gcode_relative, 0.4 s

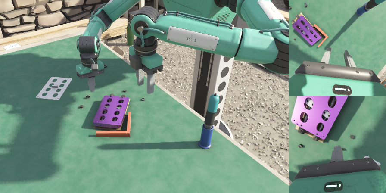R 590 -73 826, 6 7 -100, 100 -2 6, 0. L 561 301 1041, -1 -1 -100, 0 100 -1, 44. Base. Camera 975 887 1527, -46 -66 -59, -82 57 0

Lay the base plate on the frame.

T1 G91 G1 X9.3 Y-2.4 Z-25.3 A-3.3 B2.8 C3.4 S0.0
T2 G91 G1 X0.0 Y0.4 Z-0.1
